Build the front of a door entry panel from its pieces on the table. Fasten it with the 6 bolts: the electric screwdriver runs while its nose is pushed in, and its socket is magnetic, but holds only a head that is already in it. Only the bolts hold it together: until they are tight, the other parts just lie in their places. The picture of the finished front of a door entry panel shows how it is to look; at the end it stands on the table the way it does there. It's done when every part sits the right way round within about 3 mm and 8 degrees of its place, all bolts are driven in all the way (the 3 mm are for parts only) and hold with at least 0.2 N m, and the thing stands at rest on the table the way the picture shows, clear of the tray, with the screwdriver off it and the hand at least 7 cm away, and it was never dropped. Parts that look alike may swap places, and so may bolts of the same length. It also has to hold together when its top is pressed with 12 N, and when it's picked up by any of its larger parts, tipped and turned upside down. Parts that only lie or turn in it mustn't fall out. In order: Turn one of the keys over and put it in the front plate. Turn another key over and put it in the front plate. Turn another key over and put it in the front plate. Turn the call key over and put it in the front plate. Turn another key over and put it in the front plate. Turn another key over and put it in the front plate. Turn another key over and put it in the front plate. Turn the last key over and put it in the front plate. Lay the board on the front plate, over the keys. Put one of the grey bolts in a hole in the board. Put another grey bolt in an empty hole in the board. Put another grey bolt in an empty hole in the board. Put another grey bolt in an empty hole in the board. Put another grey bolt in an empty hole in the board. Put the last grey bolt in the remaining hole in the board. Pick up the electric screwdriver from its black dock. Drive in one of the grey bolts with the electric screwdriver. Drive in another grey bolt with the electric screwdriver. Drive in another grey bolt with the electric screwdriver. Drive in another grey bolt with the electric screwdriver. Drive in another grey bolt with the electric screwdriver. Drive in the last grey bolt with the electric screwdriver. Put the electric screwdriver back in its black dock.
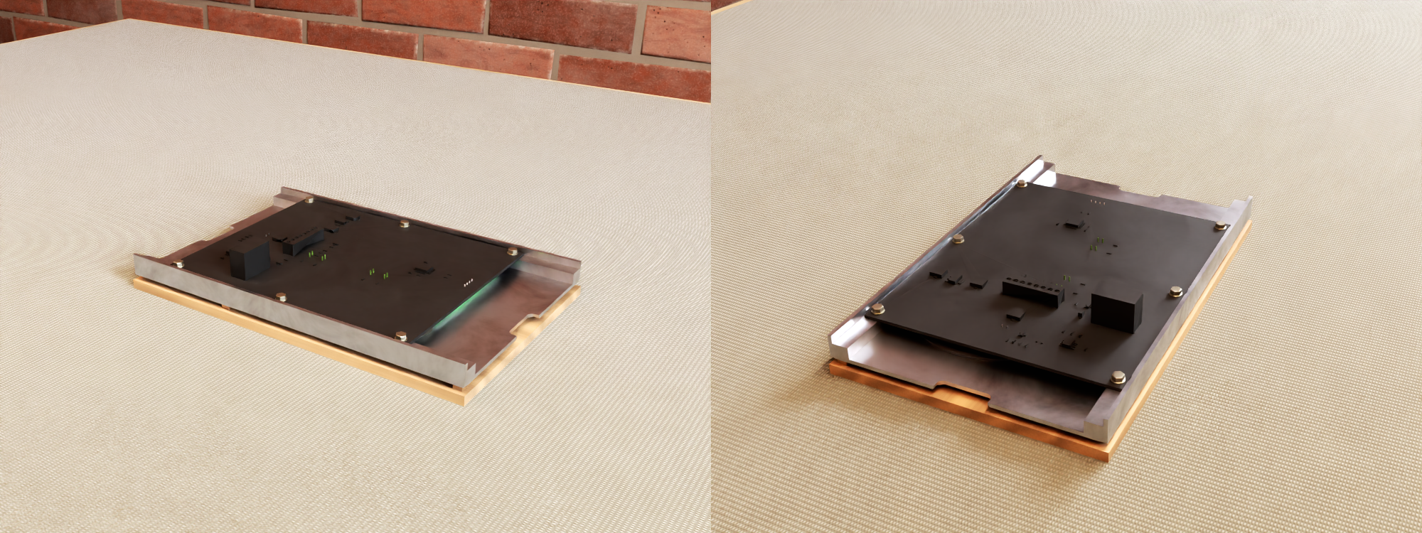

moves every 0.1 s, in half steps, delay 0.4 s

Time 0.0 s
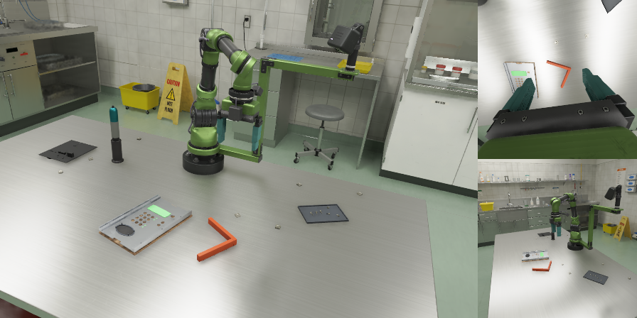C527 R509608489500600500592500462094e484547562

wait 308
R500500500500500500492
R501508502504504499500
R503522505509508496472
R504542507517514490500
R508560510527520487474
R511576513532524482500
R510582515535528478492
R508584515536530475500
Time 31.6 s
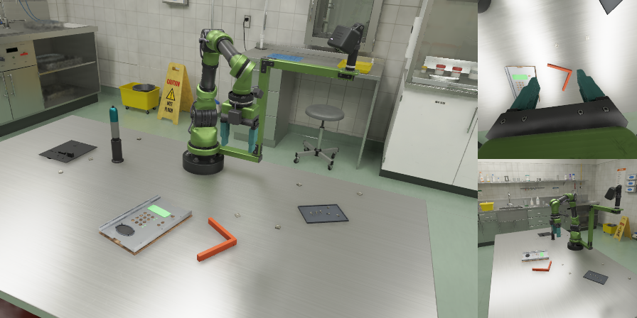C527 R509612490504600508590500456066e484548559

R509588513534530474500
R509588513531530471500
R507588512529530471500
R506586514527530468500
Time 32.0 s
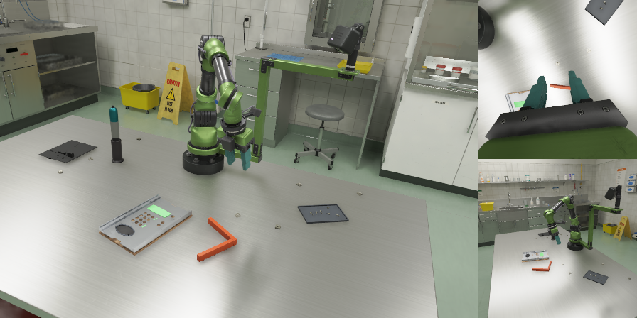C527 R512630493523592530579500439043e484553548

R506586514525528468500
R505580512521526468500
R503572511518524474500
R502554509511516482500
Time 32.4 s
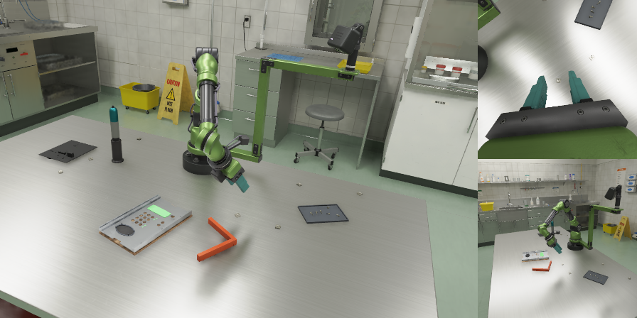C527 R513649496551575542563500423043e480561535

R501532504505508489500
R499516502
R500506500501502498500
hold
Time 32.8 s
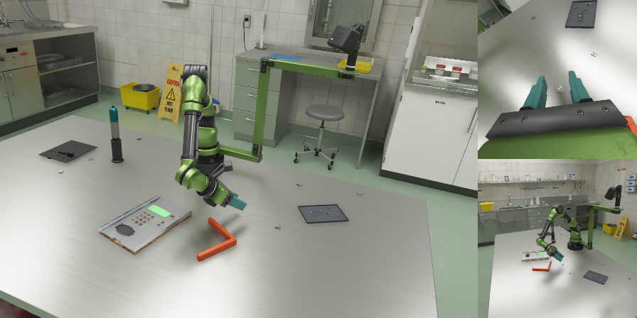C527 R514665498571558540549500413043e473572524

hold
hold
hold
hold
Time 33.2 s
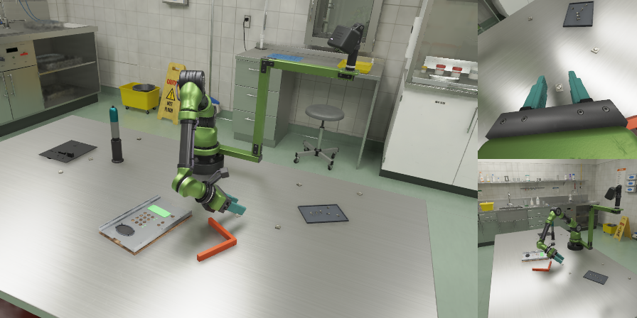C527 R514667498573555539547500412043e472573523

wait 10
R500500500500500500496
R500504500
R498508501
R496516501
R496522499501502502500
R499522498501502502496
R500516500
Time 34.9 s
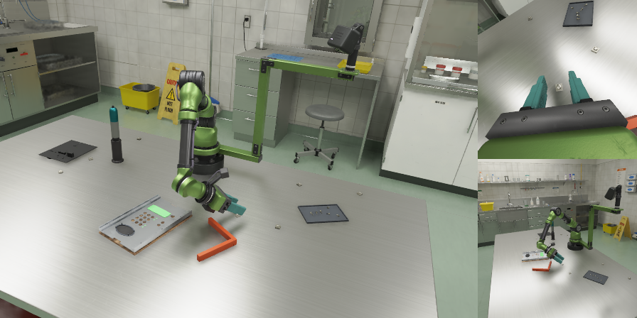C527 R514668498573555540548500412043e472574523

R500510500498500499496
R500506500
R500504500500500500496
hold
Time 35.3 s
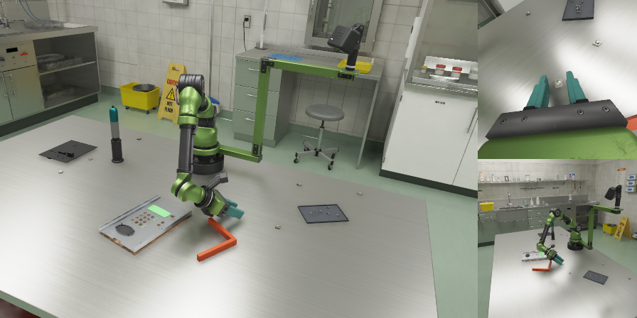C527 R514672498573556539547501412035e472576521

hold
R500502500500500500497
hold
hold
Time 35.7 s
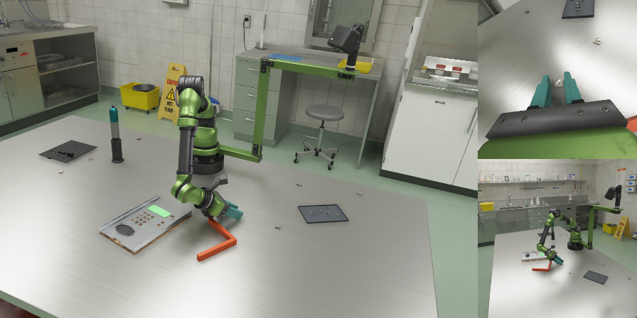C527 R514673498573556539547500412027e472577520

R500500500
hold
hold
R502500501500500500497
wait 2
R500500500500500500497
hold
R500500500500500500497
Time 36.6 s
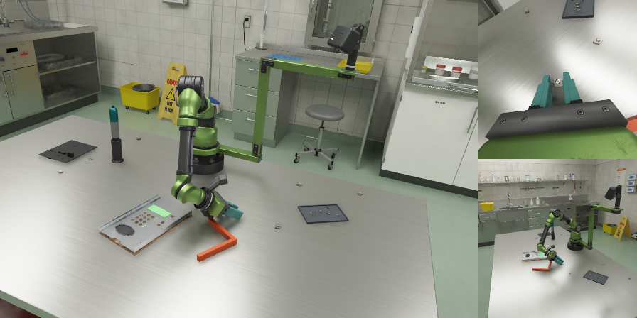C527 R514673498573556539547500412024e472577520

hold
R500500500500500500497
hold
hold
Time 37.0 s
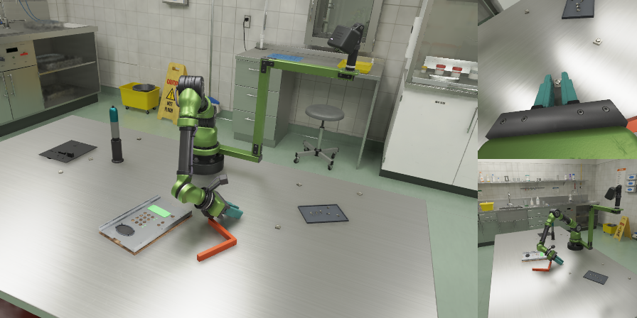C527 R514673498573556539547500412015e472577520

R500500500500500500496
R500494500500500500508
R500486500
R499480502
R499480502
R498484499
hold
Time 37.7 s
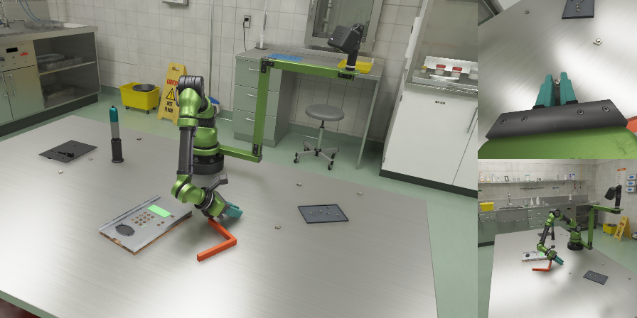C527 R514672498573556539547500412015e472576521

R500498500
hold
hold
hold
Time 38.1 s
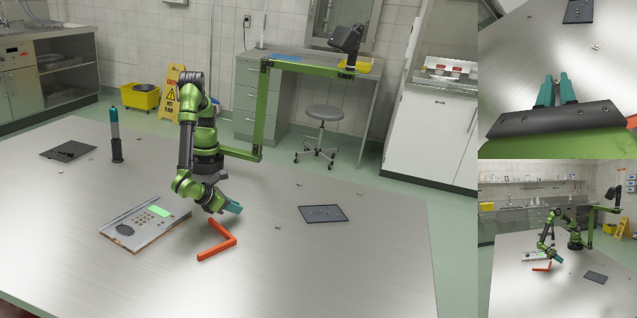C527 R514668498573556539547500412015e472574523

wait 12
R500498500
R499490498499502504500
R493480494496506507500
R483470487490512520500
R474462481485518533500
R468462475482522543500
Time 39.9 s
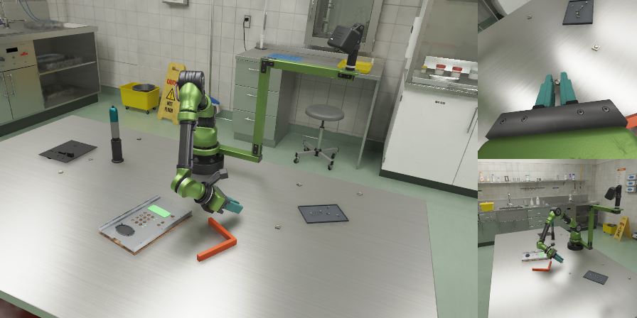C527 R514667498573557538546501411015e472573524

R460466470483524547500
R459470468486526552500
R459472468488526553500
R457486469490526553500
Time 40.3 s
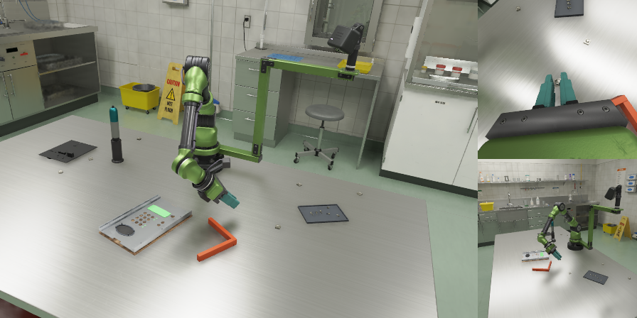C527 R508660494562575523535500406015e477561535

R455502469492528554500
R455522467495528555500
R457536468497528555500
R455542467499526556500
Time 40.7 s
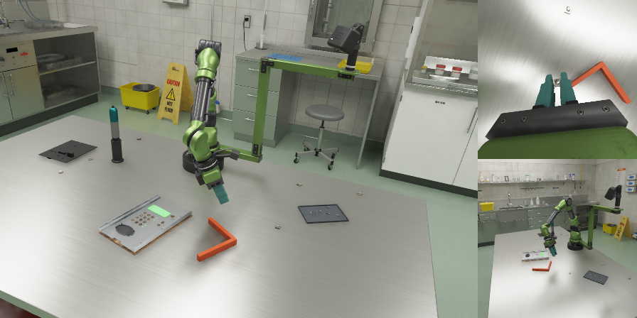C527 R499655487530595506516501401015e485554547

R455544467502526554500e559550452
R458546472505524549500
R467544478506520539500e537558450
R479540486504514524500e513542460
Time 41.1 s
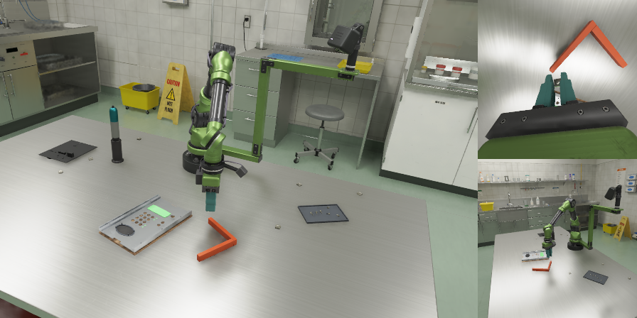C527 R489661480490599501495501400015e497559543

R489536493
R499524496498502493500
R505512497497500482500
R509504498494500476500
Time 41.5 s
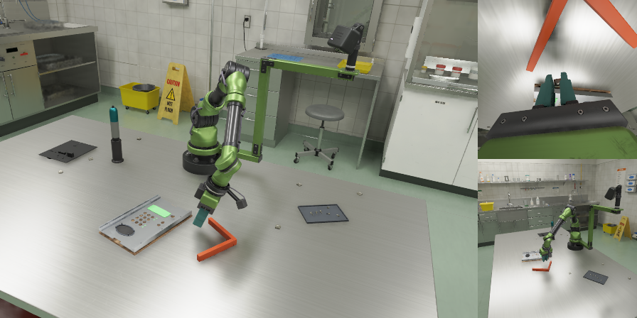C527 R482670475462592509480501402015e505570532

R511502499495500474500
R513502499495500474500
R511504499494500476500
R511504499495500474500
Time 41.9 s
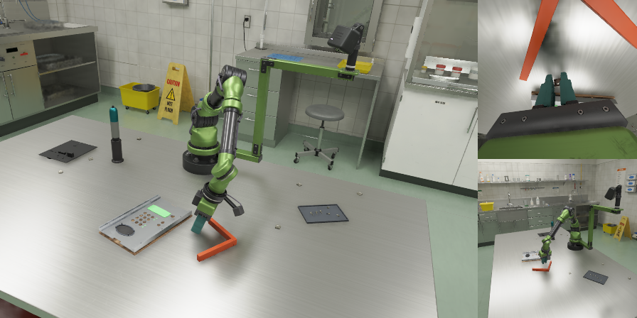C527 R482674474472596506479500402015e500569531

R511506499495500474500
R508506500495500474500
R506506500495500474500
R504506501497498481500
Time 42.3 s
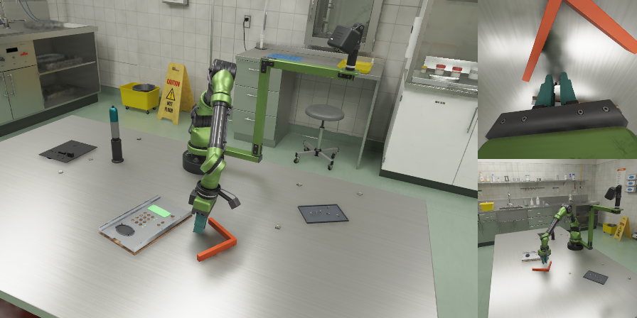C527 R484673474490599503479500402015e493566532

R504506501497498487500
hold
R501504502501500498515
R499504502501500498508
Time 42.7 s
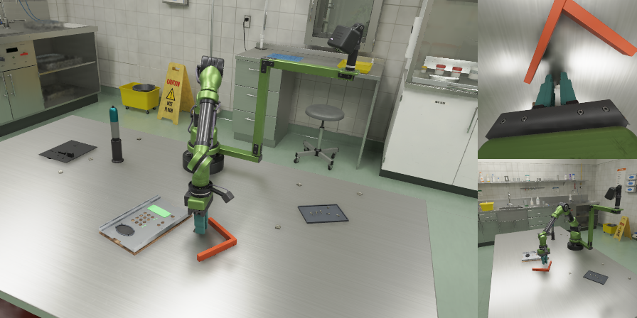C527 R486674474507600499479500402015e484564532

hold
hold
hold
R500498500502500507500
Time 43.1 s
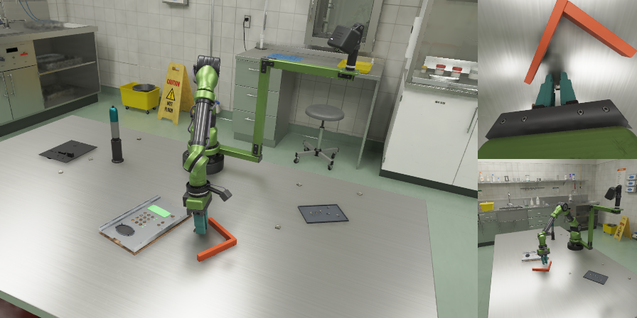C527 R486674474510599498479500402016e483564532

R498494501503500513500
R491488502505500526500
R484484504508500538506
R482486505510500546500
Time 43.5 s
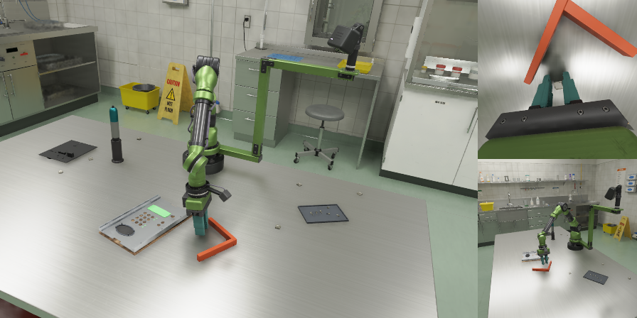C527 R486674474508600499479501402023e484564532

R479488502511500551500
R483492502509500542500
R489494501505500528500
R493498502502500515500
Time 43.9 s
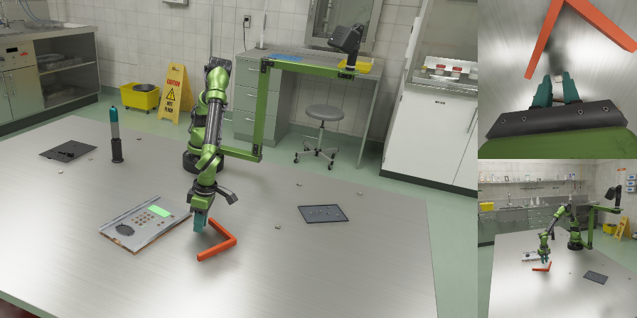C527 R483672475483598504479501402029e495566533

hold
hold
hold
hold
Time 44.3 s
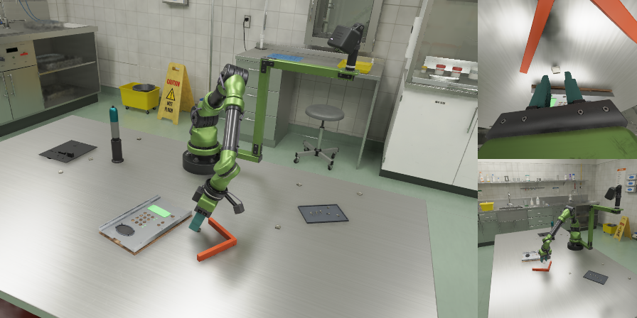C527 R480670475461591509479500402029e504570532

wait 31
R500500500500494500500
R502500501499482496500
R506502502501464490500
R505502504500444485500
R507502504501430482500
R505502504505424481500
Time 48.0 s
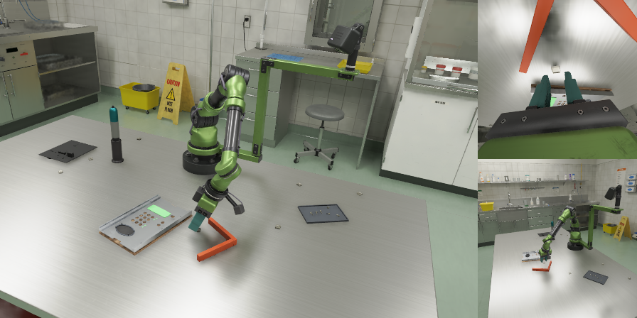C527 R480670475460592507483500402029e504569533

R505502504507424481500
R505502504509424482500
R505502504513424483500
R504502501516424486500
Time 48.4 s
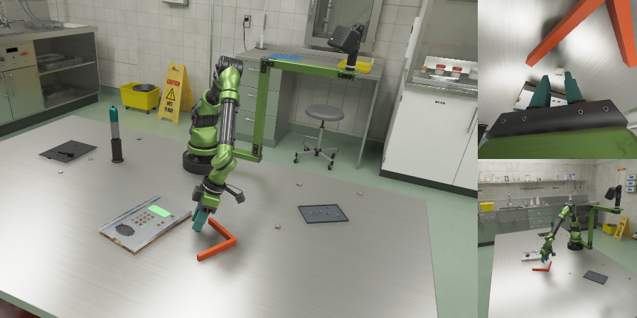C527 R482671476472596493527501404029e495562537

R502502501516424488500
R501504502517428490500
R501508502514442494500
R502512501509462496500
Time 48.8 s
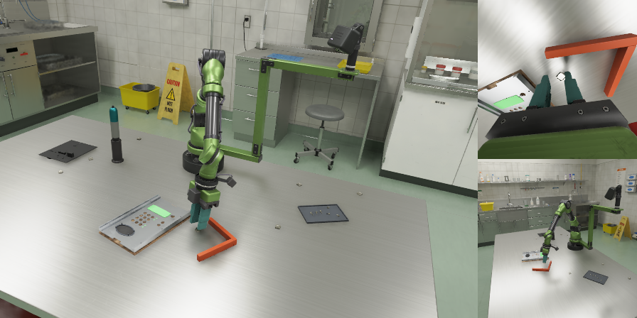C527 R483671477491599490575501434029e481560537

R501512498504480499500
R500510500
hold
hold
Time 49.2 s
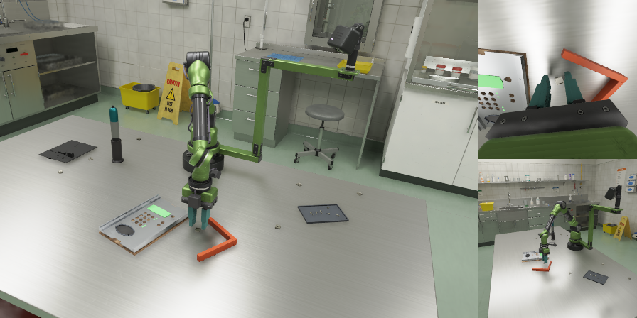C527 R483673477500600499597500477029e474562533

R500500500500500500497
hold
hold
R500500500500500500497
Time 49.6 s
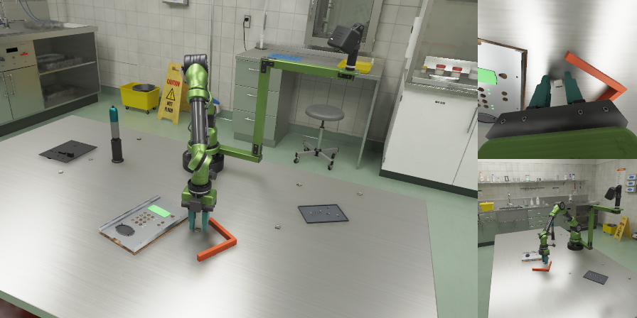C527 R483674477500600500598500482029e474563533

hold
R500500500500500500497
hold
R500500500500500500497
hold
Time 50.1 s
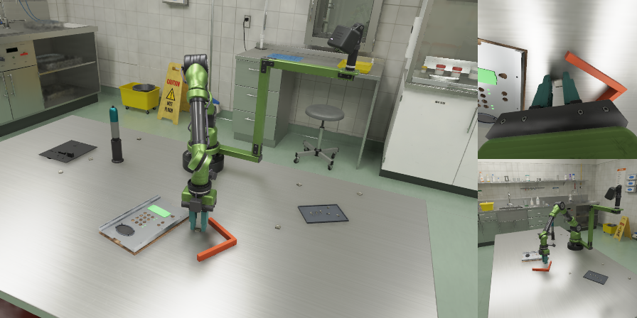C527 R483674477500600500598500482023e474563533

R500500500500500500497
hold
R500500500500500500497
hold
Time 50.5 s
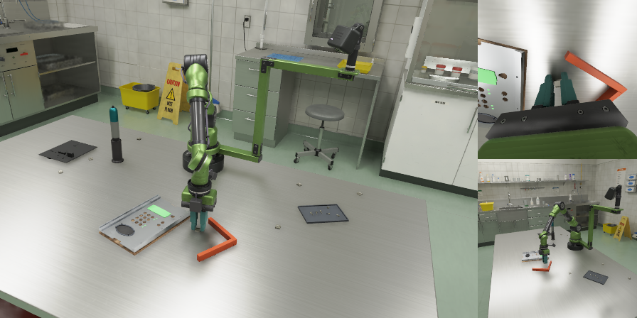C527 R483674477500600500598500482017e474563533

hold
R500498500
R500490500
R498480499500504500500
R494470500500510500500
R481466501500522500500
R466470503500540500500
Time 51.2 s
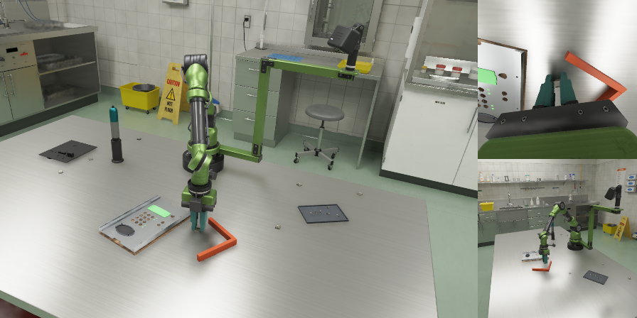C527 R483674477500600500598500482015e474563533

R451476503500560500500
R437484503500576500500
R431488504502584501500
R429490503502586501500
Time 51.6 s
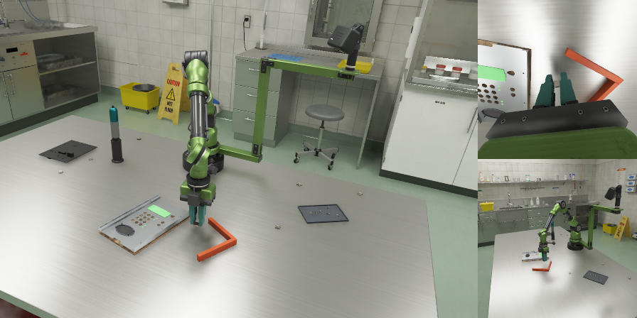C527 R480667477500600500595500470015e474560537

R429494503500586500500
R427500503500588500500
R424504504499588502500
R424506504499586502500e482510491
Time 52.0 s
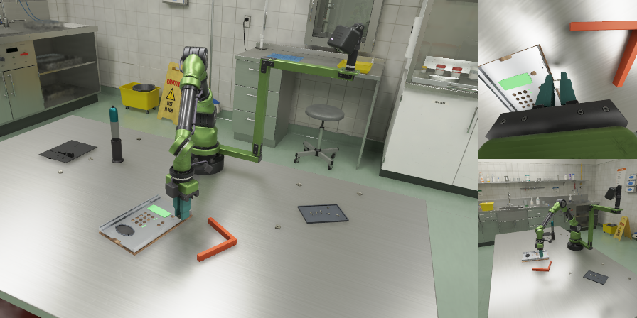C527 R467664478500600501563501422015e472559539

R427510503500584500500
R432512500500578500500
R442516501499564502500
R460520502499544502500
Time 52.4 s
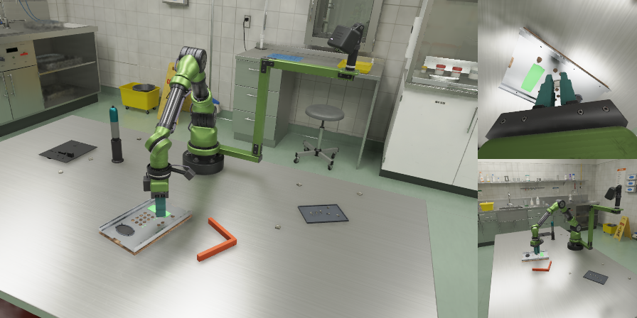C527 R450664478500600501501501400015e469560537

R477520500500524500500
R490516499500510500500
R498510499
hold
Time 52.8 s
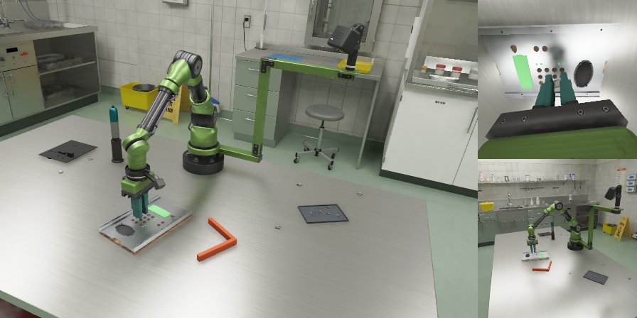C527 R437667479500600501450501414015e466564533

hold
hold
R500500500
hold
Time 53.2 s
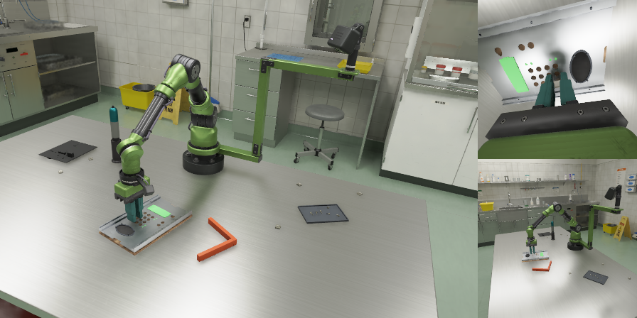C527 R435670479500600501443501418015e466565532

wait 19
R498502499
R498504501
R498506501
R499508502
R500508500
R500506500
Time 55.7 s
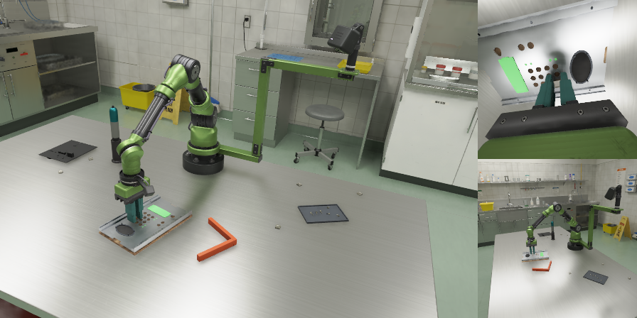C527 R434670479500600501443501418015e465565532

R500506500
hold
R499502502500500500504
hold
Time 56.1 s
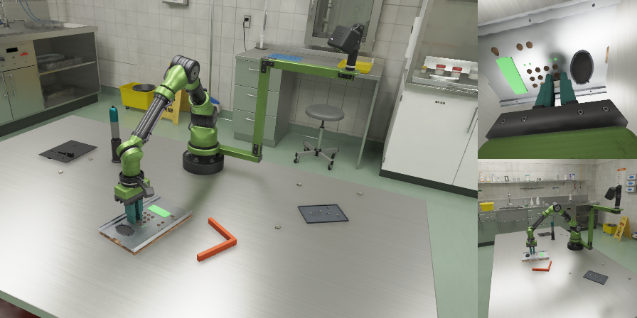C527 R434672479500600501443501418015e465566531

R500500500
R500496500
R500490500500500500505
R500482500
R500480500500500500507
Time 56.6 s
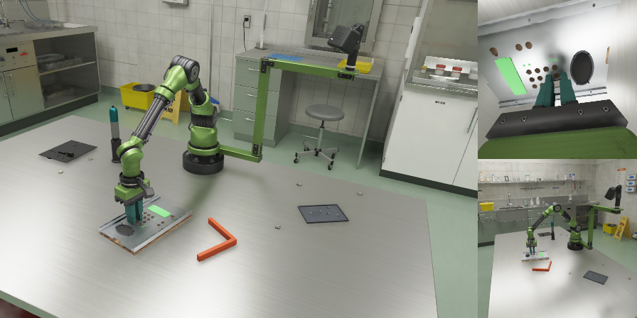C527 R434672479500600500443500418018e465566531

R500482500
R500488500
R500494500
hold
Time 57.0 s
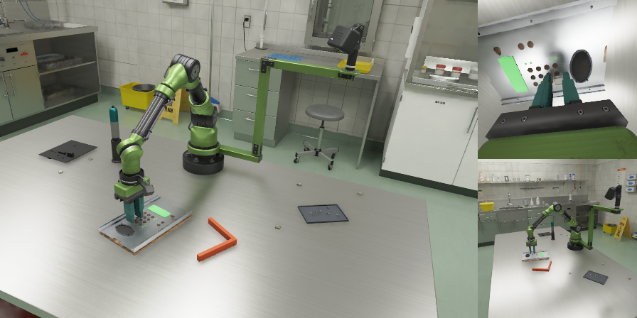C527 R434669479500600500443500418030e466565532

hold
hold
hold
hold
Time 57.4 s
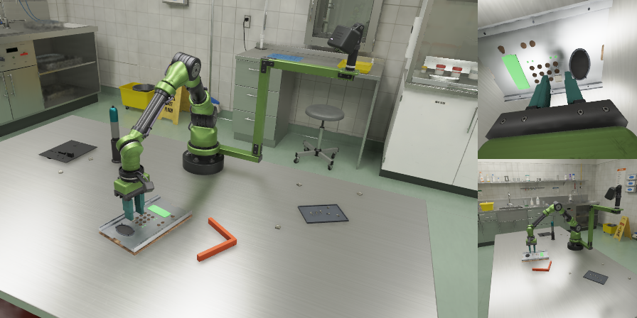C527 R434667479500600500443500418030e466564533

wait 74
R504492501500498500500
R508482500499496498505
R525468501497490495500
R545458502494480490514
R567458504492470485500
R583462506493462481500
R593468507494458478500
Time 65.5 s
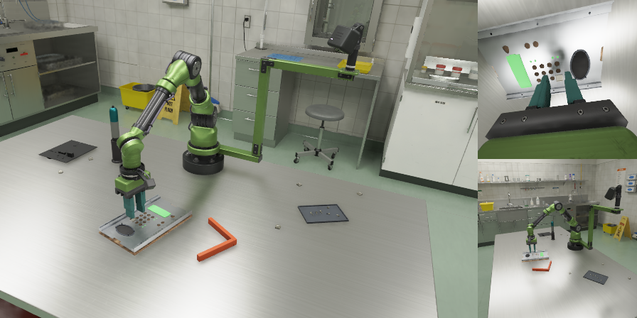C527 R437663479502600499447500415032e467562536

R597472508494456476500
R599478509496454476500
R600482507497454474500
R599486509499456473500
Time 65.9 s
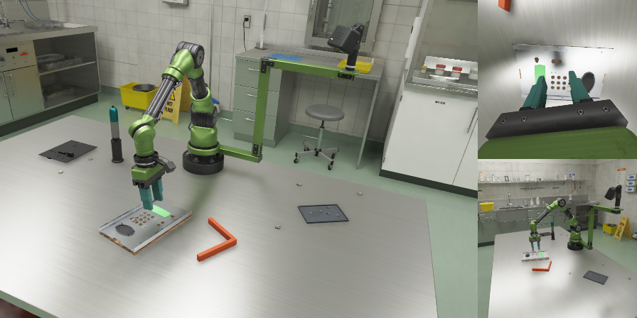C527 R454655480516599496471501404044e468556544

R599488509503456474500
R599490509504454476500
R597494508506454477500
R598498506509454475500
